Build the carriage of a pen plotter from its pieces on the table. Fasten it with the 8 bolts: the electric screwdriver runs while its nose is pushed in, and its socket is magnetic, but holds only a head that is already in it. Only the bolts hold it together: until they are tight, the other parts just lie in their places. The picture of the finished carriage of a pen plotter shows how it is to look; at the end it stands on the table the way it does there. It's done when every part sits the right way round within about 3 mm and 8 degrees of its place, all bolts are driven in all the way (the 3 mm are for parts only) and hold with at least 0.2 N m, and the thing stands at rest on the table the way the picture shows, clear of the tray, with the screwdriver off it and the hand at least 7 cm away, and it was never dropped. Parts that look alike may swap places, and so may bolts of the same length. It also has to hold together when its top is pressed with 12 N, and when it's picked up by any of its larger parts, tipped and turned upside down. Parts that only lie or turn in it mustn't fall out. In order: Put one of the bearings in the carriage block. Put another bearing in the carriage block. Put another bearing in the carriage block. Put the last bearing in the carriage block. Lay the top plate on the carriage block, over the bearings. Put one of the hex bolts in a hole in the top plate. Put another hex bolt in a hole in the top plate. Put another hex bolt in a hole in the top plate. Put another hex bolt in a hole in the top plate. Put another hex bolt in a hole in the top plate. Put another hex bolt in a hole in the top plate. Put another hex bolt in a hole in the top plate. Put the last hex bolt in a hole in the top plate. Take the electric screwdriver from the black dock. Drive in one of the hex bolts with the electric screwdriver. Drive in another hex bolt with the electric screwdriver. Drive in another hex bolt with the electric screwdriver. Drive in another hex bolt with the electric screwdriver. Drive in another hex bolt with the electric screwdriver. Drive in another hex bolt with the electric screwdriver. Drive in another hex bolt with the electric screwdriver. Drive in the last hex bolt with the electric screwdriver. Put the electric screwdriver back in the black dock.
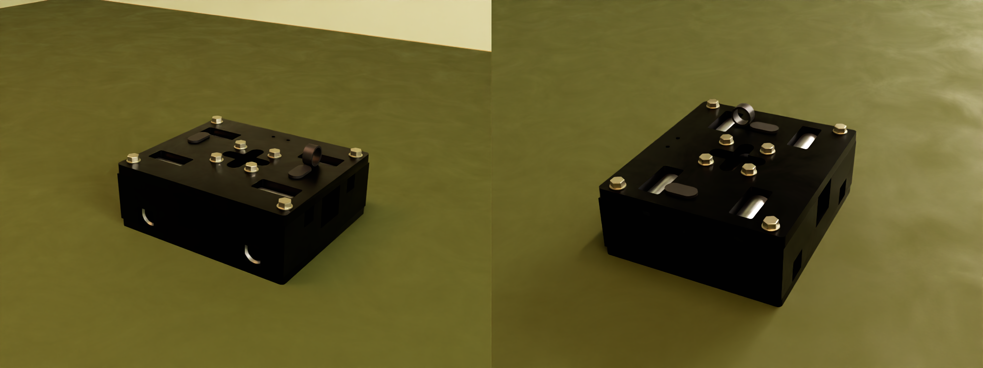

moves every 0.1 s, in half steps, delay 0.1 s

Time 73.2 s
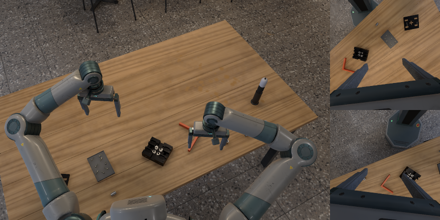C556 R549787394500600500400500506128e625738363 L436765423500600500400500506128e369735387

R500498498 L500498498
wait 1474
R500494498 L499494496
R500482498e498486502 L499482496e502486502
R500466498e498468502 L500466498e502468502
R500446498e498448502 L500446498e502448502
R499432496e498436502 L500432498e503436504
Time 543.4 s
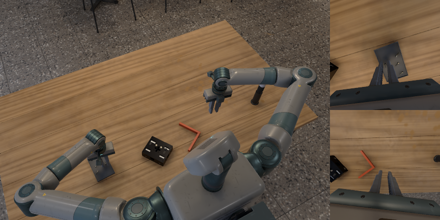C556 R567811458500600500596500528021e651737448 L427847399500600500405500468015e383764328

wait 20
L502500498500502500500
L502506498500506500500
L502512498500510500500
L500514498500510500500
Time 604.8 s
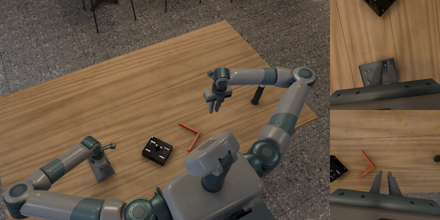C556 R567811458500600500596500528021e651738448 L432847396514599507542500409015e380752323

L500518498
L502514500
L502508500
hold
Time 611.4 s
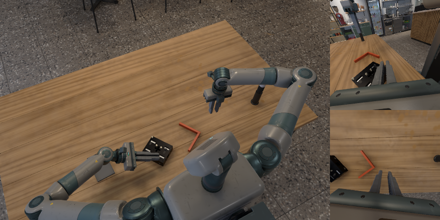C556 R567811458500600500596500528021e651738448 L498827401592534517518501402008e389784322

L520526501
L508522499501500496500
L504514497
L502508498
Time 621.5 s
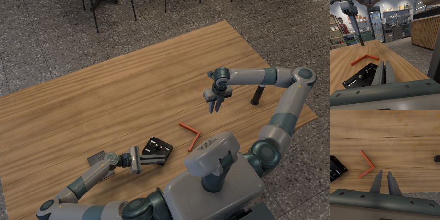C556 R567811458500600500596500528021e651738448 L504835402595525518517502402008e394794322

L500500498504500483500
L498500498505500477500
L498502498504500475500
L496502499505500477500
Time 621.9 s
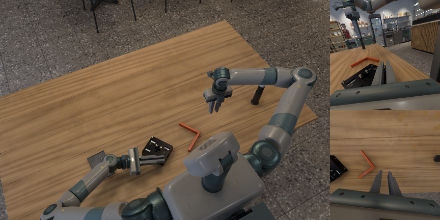C556 R567811458500600500596500528021e651738448 L503835402597516518517502402008e396799320

L498504498504498483500
L498506498
hold
L500502498
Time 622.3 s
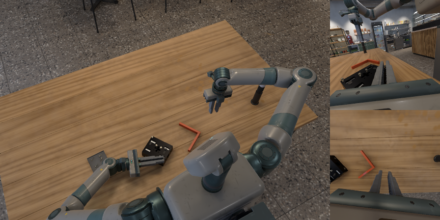C556 R567811458500600500596500528021e651738448 L503836402598507518518503402008e400805317

hold
hold
hold
hold
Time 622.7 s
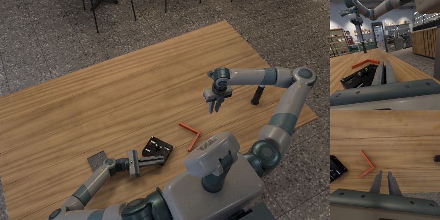C556 R567811458500600500596500528021e651738448 L503836402598507519518503402008e401805317

hold
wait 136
L500498498500500500514
L500498498500500500507
hold
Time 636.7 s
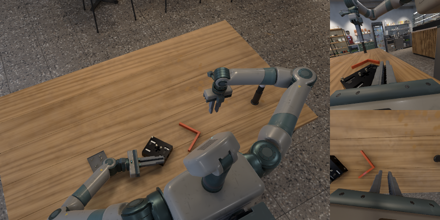C556 R567811458500600500596500528021e651738448 L503836402598507519518503402022e400805317

hold
hold
L500490498
L500480498
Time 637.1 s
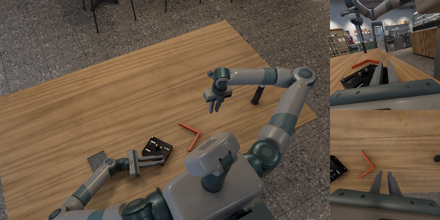C556 R567811458500600500596500528021e651738448 L503836402598507519518502402015e400805317

L488466500498498502500
L470460502497494505500
L440460505493486509500e459442472
L414468505490478514500
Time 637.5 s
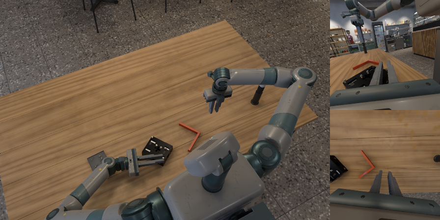C556 R567811458500600500596500528021e651738448 L501832402598508519519502402015e398802316

L388478507488470516500
L370488507487466518500
L360494509485464520500
L354496512485464520500
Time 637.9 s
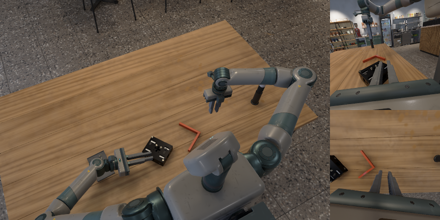C556 R567811458500600500596500528021e651737448 L485828403593518532533498406015e390791307

L354500510487462520500
L352504510487462518500e475426439
L354510508487462518500
L354514510487460518500
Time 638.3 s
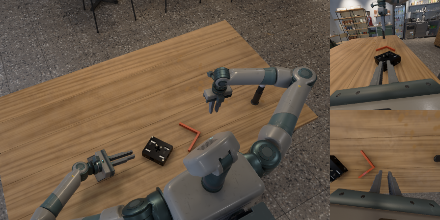C556 R567811458500600500596500528021e651738448 L462828405582531549552495415015e385778295

L356522509487460518500
L356526509489460518500
L354526508489460518500
L353526506491460518500
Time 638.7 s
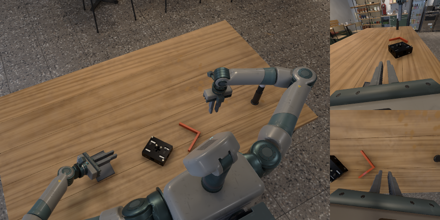C556 R567811458500600500596500528021e651738448 L438832407566542562570495429015e383769287

L367528504492462515500
L385536501492468513500
L419542500495476509500
L449546500497484507500
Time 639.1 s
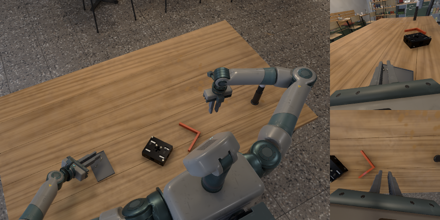C556 R567811458500600500596500528021e651738448 L416836408548550572583499445015e383764283

L475542498
L492532499
L498518498
L500508500
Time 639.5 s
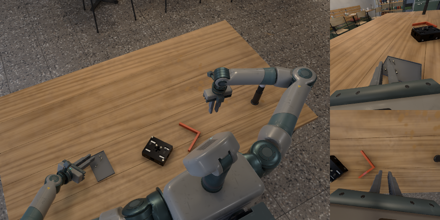C556 R567811458500600500596500528021e651738448 L409843408542553574587500450015e383767283

hold
hold
hold
hold
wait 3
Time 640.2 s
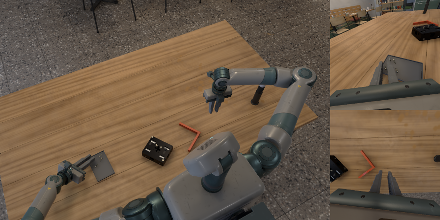C556 R567811458500600500596500528021e651738448 L409845408542553574587500451015e384768283

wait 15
L500502498500496500500
L500506500500492500500
L500514498500488500500
L500516500500488500500
L500518500
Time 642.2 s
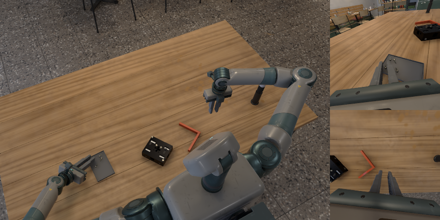C556 R567811458500600500596500528021e651738448 L409846408539553576589500454015e384768283

L502514500
hold
hold
hold
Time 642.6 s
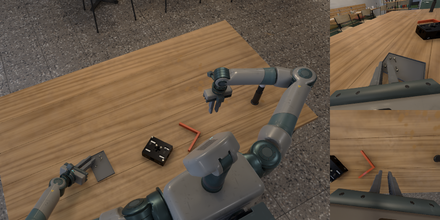C556 R567811458500600500596500528021e651738448 L409848408537553577590500457015e384769283

L500500498500500500485
hold
hold
hold
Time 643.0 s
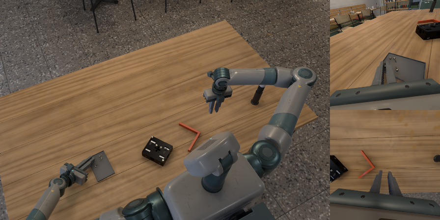C556 R567811458500600500596500528021e651738448 L409848408537553577590500457008e384769283

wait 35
L502494500
L502486498
L504470497498500500500
L508454499498502498500
L526444500494506489500e489462510
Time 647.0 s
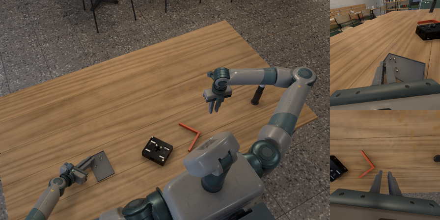C556 R567811458500600500596500528021e651738448 L409847408537553577590500457008e384768283

L551442504489512479500
L584446510481520464500
L613456513473528454500
L632462515466534448500
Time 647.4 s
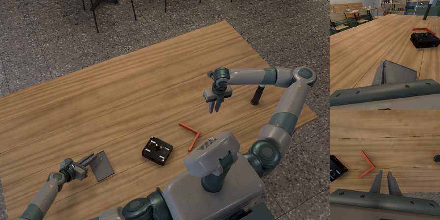C556 R567811458500600500596500528021e651737448 L416838408545553572587489453008e382763285

L642466515460536451500
L645466513454536460500
L647468508445538472500
L645470509441538487500e503486655
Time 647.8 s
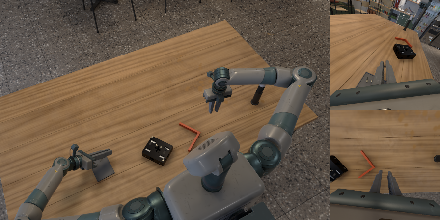C556 R567811458500600500596500528021e651737448 L437833411571549550570456444008e381766300

L643472509437536497500
L639478511437532511500
L637484510439526525500
L633494510443520539500e549430695
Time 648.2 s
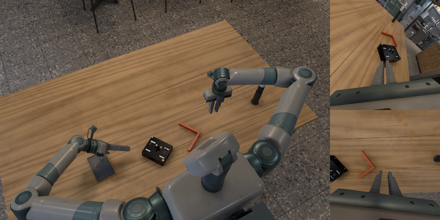C556 R567811458500600500596500528021e651737448 L461829413581556517556434450008e382763325

L627502509449514550500
L619506510456508559500
L613506509463502564500
L605506515474494569500
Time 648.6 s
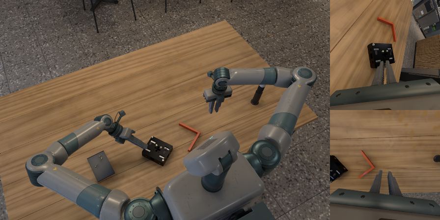C556 R567811458500600500596500528021e651738448 L482829415566575489567435464008e392752356

L602504519484486571500e651378671
L596502522495482572500
L593500525501480573500
L580504522506480566500
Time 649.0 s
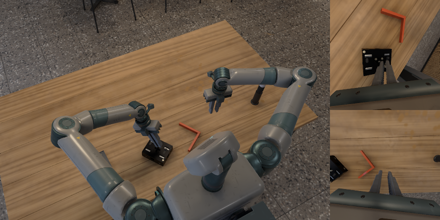C556 R567811459500600500596500528021e651738448 L499830418534592481589462475008e414733385

L567510518508482555500
L546520511508486539500
L527526506506492523500
L512524502
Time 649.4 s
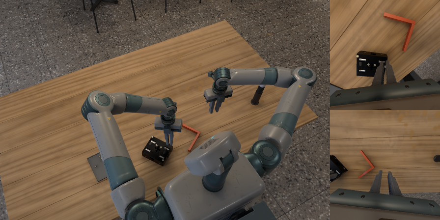C556 R567811459500600500596500528021e651738448 L511832422503599485598494484008e443720401

L504520499501498504500
hold
L502506498
hold
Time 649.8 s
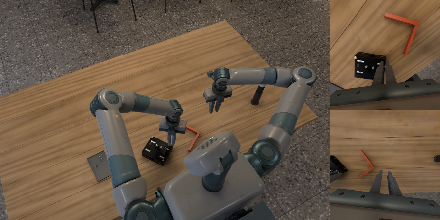C556 R567811458500600500596500529021e651738448 L513835422499599486599499485008e448722404

hold
hold
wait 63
L498500498
L498504498
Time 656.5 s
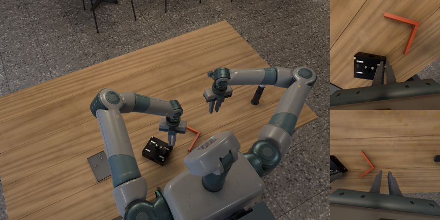C556 R567811458500600500596500528021e651738448 L513836423499599486599499485008e448722404

L498506498
L498508498
L500506498
L500506498
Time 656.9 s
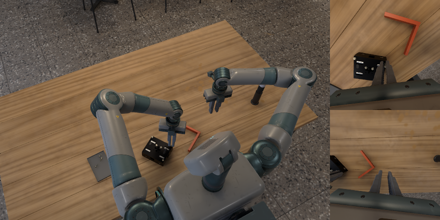C556 R567811458500600500596500528021e651738448 L513837423499599486599499486008e448723404

L499504496
L499504496496500501500
L499502496488500500500
L500502498480500501500
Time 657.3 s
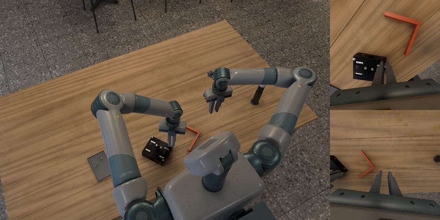C556 R567811458500600500596500528021e651738448 L513838423499599485599499485008e449723404

L500502498476500502500
L498502500474500502500
L500502500478500501500
L500502500
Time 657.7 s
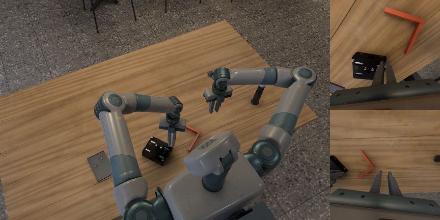C556 R567811459500600500596500528021e651738448 L513838423498596472599498486008e450729406

L500504498494500501500
hold
hold
hold
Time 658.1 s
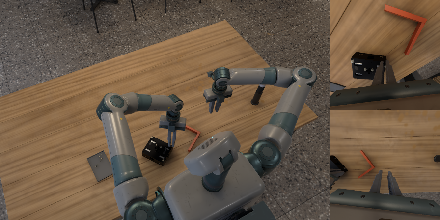C556 R567811458500600500596500528021e651738448 L513839423498594467599498486008e452732406

hold
hold
hold
hold
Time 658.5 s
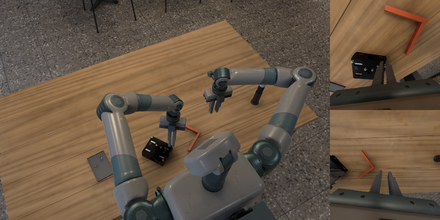C556 R567811458500600500596500528021e651738448 L513839423498594467599498486008e452732406

hold
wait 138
L500498498500500500514
L500498498500500500507
L500496498
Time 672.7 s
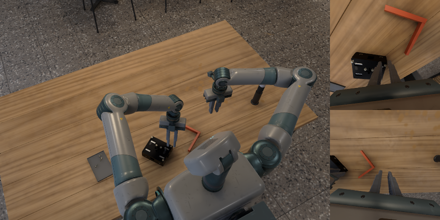C556 R567811458500600500596500528021e651738448 L513839423498594467599498486022e452732406

L499488496
L495478497
L483468492506502497500
L466462489511502494500
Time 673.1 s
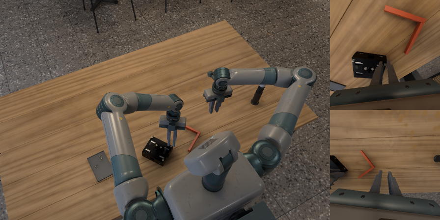C556 R567811459500600500596500528021e651738448 L512837423497595467599498486015e452731406

L437466483523504491500e415444458
L412472477532504487500
L388482470540506484500
L378490466546508481500
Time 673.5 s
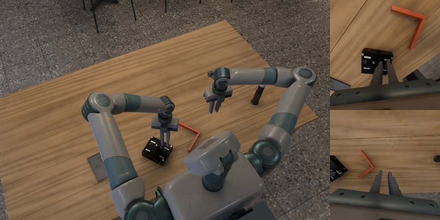C556 R567811459500600500596500528021e651738448 L502833421502598480598495483015e440723401

L376494466548508481500
L375498464550508480500
L375498464550508480500e343508346
L373496464550508482500
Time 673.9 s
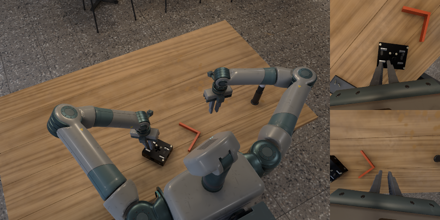C556 R567811458500600500596500528021e651738448 L482832416512599507597490477015e415717382

L371498465550508484500
L369502463551508486500e366566281
L367508463553508486500
L367510463553508488500e414576262
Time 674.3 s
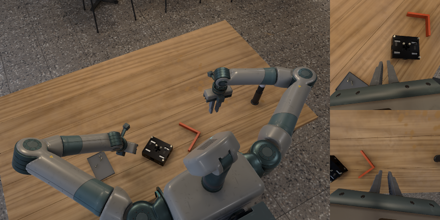C556 R567811458500600500596500528021e651738448 L461832411522592533595489470015e390723352

Re496500503 L369514463553506488500
L367516461553506490500e467584266
L365520462553504490500
L365518464553504492500
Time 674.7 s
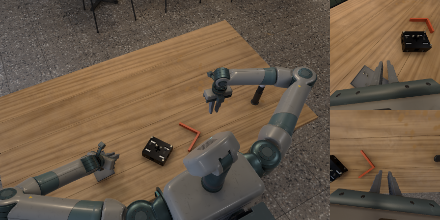C556 R567811458500600500596500528021e651737448 L439835405529577557593492463015e378736313

L377520464549502493500
L396526465542502494500
L425532473530500496500
L449536483520500497500
